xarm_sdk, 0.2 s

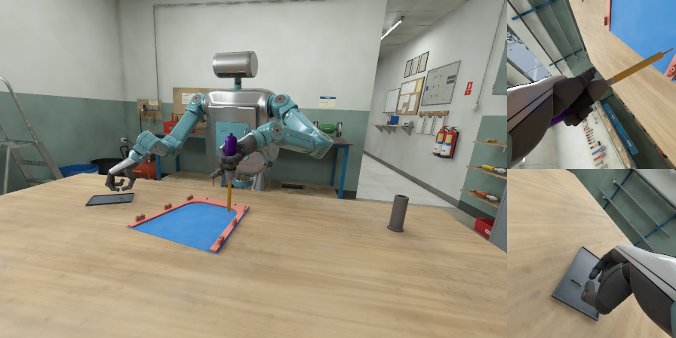R 626 -213 31, 7 5 -100, 64 -77 1, 0, tips 18 37 106, 19 58 108, 7 43 74. L 695 303 208, 88 33 -35, -34 94 1, 0, tips 65 -96 79, 21 -30 76, 5 -27 63. Base. Camera 1187 598 353, -89 -40 -24, -42 91 4
right.set_servo_cartesian([625.9, -212.5, 31.4, 179.4, -4.9, 40.1])
right.set_gripper_position(0)
right.move_thumb(17.5, 37.0, 106.3)
right.move_index(18.6, 57.6, 108.0)
right.move_middle(6.5, 43.1, 74.4)
left.set_servo_cartesian([694.6, 302.7, 207.8, 178.1, 69.6, -161.6])
left.set_gripper_position(0)
left.move_thumb(64.8, -96.0, 79.1)
left.move_index(21.0, -29.6, 75.8)
left.move_middle(5.3, -26.9, 62.9)
base.move(0.0, 0.0, 0.0)

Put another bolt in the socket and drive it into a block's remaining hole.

right.set_servo_cartesian([625.8, -212.6, 31.5, 179.4, -4.9, 40.1])
right.move_thumb(17.2, 36.5, 105.9)
right.move_index(18.1, 57.6, 107.5)
right.move_middle(6.5, 43.2, 74.6)
left.set_servo_cartesian([706.1, 305.3, 207.4, 178.2, 69.3, -161.5])
left.set_gripper_position(4)
left.move_thumb(64.6, -95.4, 80.1)
left.move_index(21.5, -30.0, 67.1)
left.move_middle(5.5, -32.3, 57.4)
